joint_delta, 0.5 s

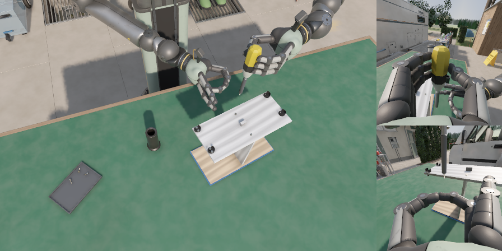R joints -25 12 -36 112 1 0 84, 411 72 953, 79 60 -9, 60 -80 1, 0, tips 0 -8 128, 23 89 140, 0 4 130, -23 82 144. L joints 54 73 -92 118 11 32 151, 463 99 1125, 25 -97 1, -97 -25 2, 27, tips 0 24 145, 23 -21 146, 0 -20 146, -23 -20 147. Torso joints 842. Base. Camera 863 -233 1634, -46 18 -87, 33 94 2

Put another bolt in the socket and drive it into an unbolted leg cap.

R498338424419601486370500t500503498i500501500m500492495r500497501 L496565530445505616533485t500476491i500513496m500513496r500513496 B500500500
